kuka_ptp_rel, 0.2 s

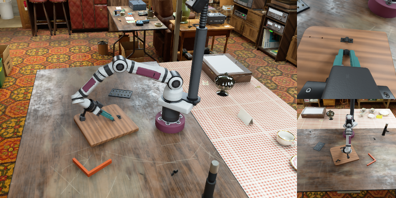R joints 49 64 73 -48 105 132, 176 -294 43, -63 32 -70, 46 89 -1, 18. Camera 1142 506 932, -74 -42 -52, -51 86 3

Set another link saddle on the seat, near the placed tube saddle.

PTP_REL {A1 -0.80, A2 -2.18, A3 0.06, A4 0.97, A5 2.10, A6 -1.56}
